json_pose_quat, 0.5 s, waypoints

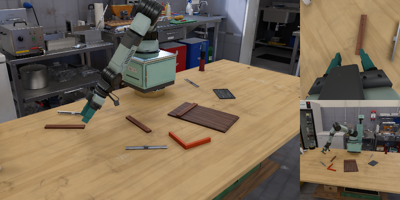R 162 -535 70, -21 -57 -80, -92 38 -2, 60. Camera 1220 -1065 647, -69 60 -40, 66 75 0
{"arm": {"position": [0.162, -0.535, 0.070], "rotation": [0.259, 0.523, -0.790, 0.187], "gripper": 0.060}}

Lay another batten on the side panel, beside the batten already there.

{"arm": {"position": [0.120, -0.580, 0.045], "rotation": [0.290, 0.499, -0.796, 0.182]}}
